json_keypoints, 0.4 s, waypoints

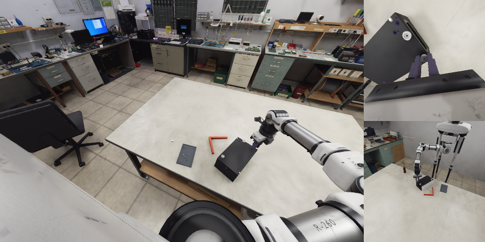R 782 -173 119, 0 0 -100, 71 -71 0, 17. Base. Head 25 45. Camera 244 35 716, 64 30 -70, 43 -90 0
{"arm": {"points": [781.7, -173.0, 239.4, 768.9, -160.2, 119.3, 795.0, -186.3, 119.4]}, "base": [0.0, 0.0, 0.000], "head": [0.442, 0.782]}

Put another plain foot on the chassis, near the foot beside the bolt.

{"arm": {"points": [781.6, -171.4, 230.8, 771.1, -161.0, 110.7, 792.6, -182.4, 110.9]}, "head": [0.440, 0.783]}
